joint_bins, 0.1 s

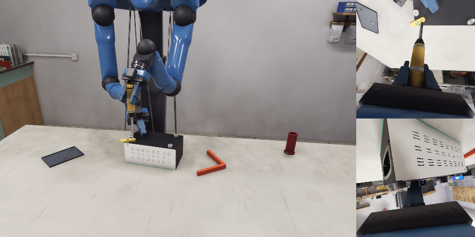R joints -36 -1 101 -9 -36 11, 530 91 114, 78 45 -44, -50 87 0, 0. L joints -17 20 120 2 -100 -2, 589 50 279, 60 -22 -77, 34 94 0, 34. Torso joints 657. Base. Camera 1505 341 609, -91 -10 -39, -11 99 1

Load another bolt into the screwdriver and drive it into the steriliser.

128 128 128 128 128 128 5 128 128 127 128 130 128 66 128 128 128 128
